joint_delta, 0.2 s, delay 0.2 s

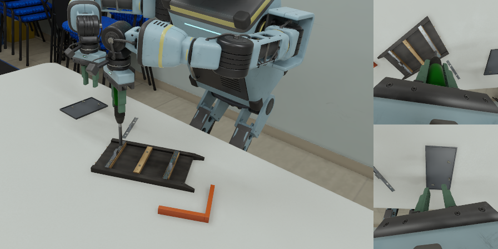R joints 118 66 -93 124 -93 86 -138, 423 -300 862, 0 0 -100, 27 -96 0, 30. L joints 124 7 -89 73 93 -92 48, 553 -10 926, 0 0 -100, -33 -94 0, 31. Torso joints 367. Base. Camera 1243 747 1461, -70 -51 -50, -62 78 8

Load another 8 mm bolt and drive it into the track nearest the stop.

R500500500500500500500499 L499502500502499500500469
